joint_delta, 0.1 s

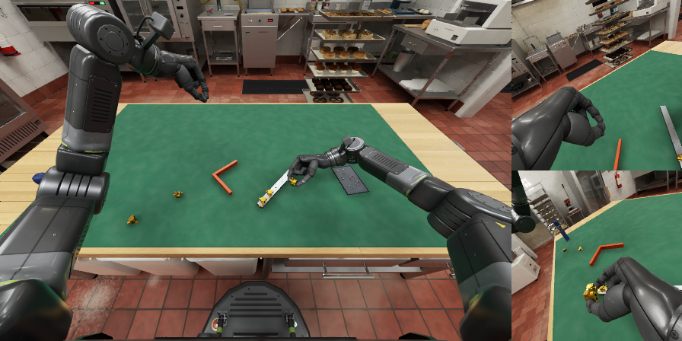R joints 65 43 -75 68 142 -71 -22, 467 -135 117, -67 57 -48, 66 75 -3, 10, tips 15 28 124, 15 63 125, 7 45 63, -10 43 56, -22 42 51. L joints 72 29 -26 96 58 -92 33, 570 144 368, 8 -37 -93, -96 21 -17, 0, tips 17 -40 123, 18 -53 123, 6 -44 69, -10 -40 61, -21 -39 55. Torso joints 267. Base. Head 0 46. Camera 105 0 594, 65 0 -76, 0 -100 0

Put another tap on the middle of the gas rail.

R474460519483519546650490t501509497i502491497m500500500r499500500l501499500 L324514591541587657402508t498513502i498486502m500500504r500499503l500500502 T502 B500500500
